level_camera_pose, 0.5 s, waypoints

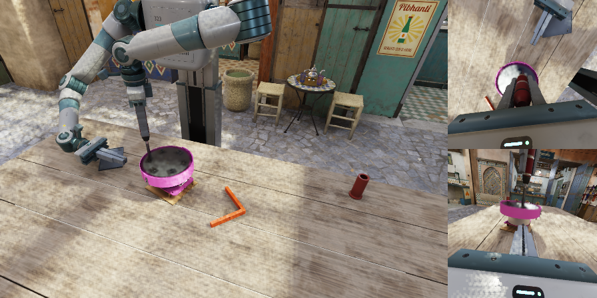R -383 614 755, 94 10 -32, -33 1 -94, 3. L -261 451 721, 0 100 1, -27 -1 96, 30. Base. Camera 698, 1 59 81, 100 -2 0
R404653439594510468467501406003 L435613430500600501473499596030 B500500500

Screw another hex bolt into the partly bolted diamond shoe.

R404653439594510468467501406005 L427607434499600501442499581020
